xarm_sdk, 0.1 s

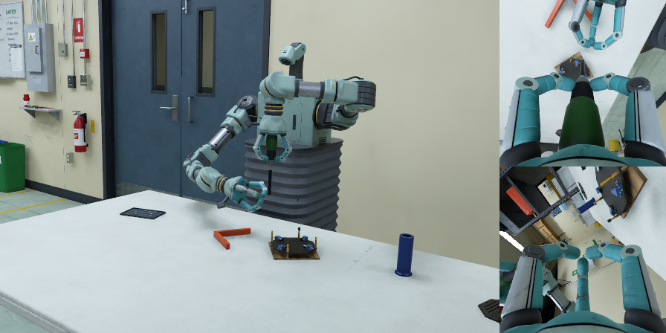R 503 175 141, -1 99 -12, -87 -6 -49, 10, tips 0 -13 132, 11 6 133, -11 6 133. L 521 212 274, 0 -2 -100, -77 -64 1, 23, tips 0 20 132, 17 -10 131, -17 -10 132. Base. Camera 1810 1041 538, -80 -57 -18, -58 81 3
right.set_servo_cartesian([503.2, 174.9, 140.6, -103.9, 59.8, -11.7])
right.set_gripper_position(57)
right.move_thumb(0.0, -12.9, 132.4)
right.move_index(11.1, 6.5, 132.7)
right.move_middle(-10.9, 6.3, 132.7)
left.set_servo_cartesian([521.0, 211.9, 273.9, 179.3, -0.8, -50.5])
left.set_gripper_position(140)
left.move_thumb(0.0, 19.5, 131.7)
left.move_index(17.3, -10.0, 131.2)
left.move_middle(-16.9, -9.7, 131.8)
base.move(0.0, 0.0, 0.0)

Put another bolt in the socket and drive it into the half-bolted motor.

right.set_servo_cartesian([512.4, 132.2, 134.8, -115.3, 57.9, -22.5])
right.set_gripper_position(60)
right.move_thumb(0.0, -13.1, 132.5)
right.move_index(11.2, 6.7, 132.7)
right.move_middle(-11.2, 6.3, 132.6)
left.set_servo_cartesian([549.1, 254.0, 239.1, 178.7, -1.3, -36.7])
left.set_gripper_position(52)
left.move_thumb(1.0, 3.5, 120.7)
left.move_index(-4.7, 3.2, 112.6)
left.move_middle(3.2, 2.1, 115.8)
base.move(0.0, -0.1, 0.0)
